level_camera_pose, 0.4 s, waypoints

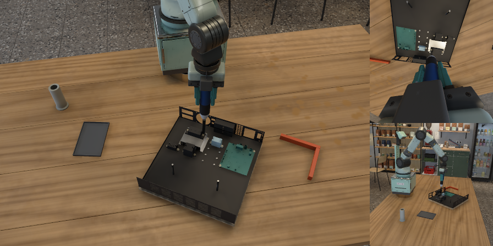R 44 667 650, -1 100 1, -100 -1 6, 32. Camera 892, -2 76 64, 100 2 0
R511667413499600501400499506032

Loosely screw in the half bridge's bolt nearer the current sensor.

R510666413499600500409499459022
